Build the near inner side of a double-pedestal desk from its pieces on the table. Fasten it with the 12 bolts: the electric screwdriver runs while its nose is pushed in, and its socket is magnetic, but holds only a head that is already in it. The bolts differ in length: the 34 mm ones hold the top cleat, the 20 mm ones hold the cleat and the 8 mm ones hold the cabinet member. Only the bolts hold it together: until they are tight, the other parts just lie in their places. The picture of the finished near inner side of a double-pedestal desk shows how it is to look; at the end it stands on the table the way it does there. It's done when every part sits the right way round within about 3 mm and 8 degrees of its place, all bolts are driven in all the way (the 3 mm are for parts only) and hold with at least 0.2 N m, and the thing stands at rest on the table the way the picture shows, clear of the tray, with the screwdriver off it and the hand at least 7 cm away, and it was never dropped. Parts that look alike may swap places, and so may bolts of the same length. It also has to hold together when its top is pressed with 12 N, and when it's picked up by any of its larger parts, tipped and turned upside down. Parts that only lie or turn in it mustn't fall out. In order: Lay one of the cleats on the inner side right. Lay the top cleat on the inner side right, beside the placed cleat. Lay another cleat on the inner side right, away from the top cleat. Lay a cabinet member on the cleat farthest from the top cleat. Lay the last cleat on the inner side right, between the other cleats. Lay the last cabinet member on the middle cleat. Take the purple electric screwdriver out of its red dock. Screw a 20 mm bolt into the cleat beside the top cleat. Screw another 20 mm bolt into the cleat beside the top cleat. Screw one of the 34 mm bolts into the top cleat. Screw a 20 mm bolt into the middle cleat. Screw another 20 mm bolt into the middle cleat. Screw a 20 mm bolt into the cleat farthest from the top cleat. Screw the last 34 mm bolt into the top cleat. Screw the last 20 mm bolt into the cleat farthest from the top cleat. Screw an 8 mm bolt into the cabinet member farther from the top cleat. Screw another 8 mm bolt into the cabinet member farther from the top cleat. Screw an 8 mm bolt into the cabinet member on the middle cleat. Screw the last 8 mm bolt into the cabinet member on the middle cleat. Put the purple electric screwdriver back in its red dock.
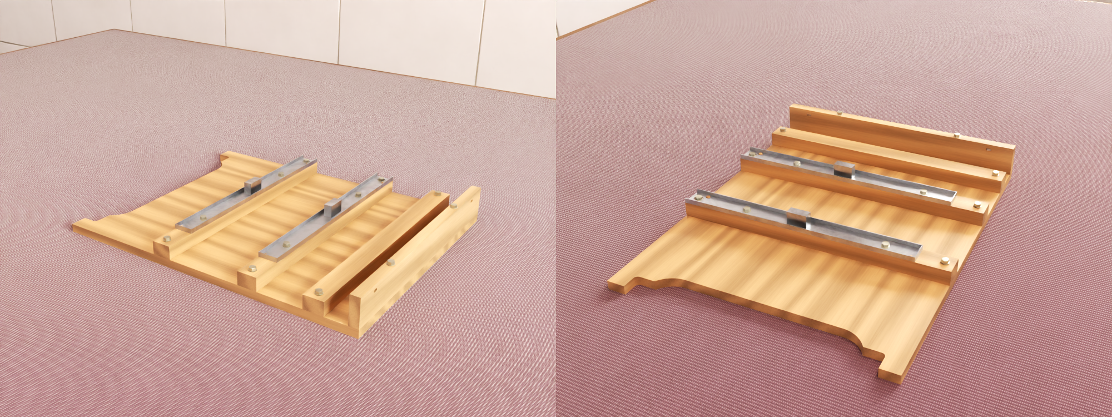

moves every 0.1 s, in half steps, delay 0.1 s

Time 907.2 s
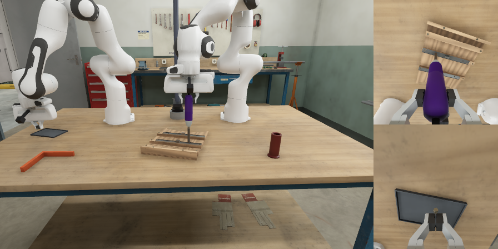C520 R319597504508600500400508504002e382455522 L506556467500600500400500497033e568445550

R576480432492472484500 L501508502
R581484434493472486500
R583486440493472486500 L501508502
R587488445491474486500
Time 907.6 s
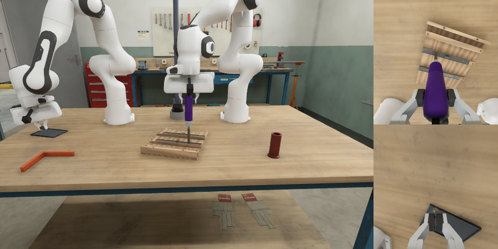C520 R337592488520598498404520480002e388451528 L506556467500600500400500497033e568446550

R591490450491476486500 L501508502
R594492453491476486500
R595492455491476486500 L501510502
R593490458491476486500
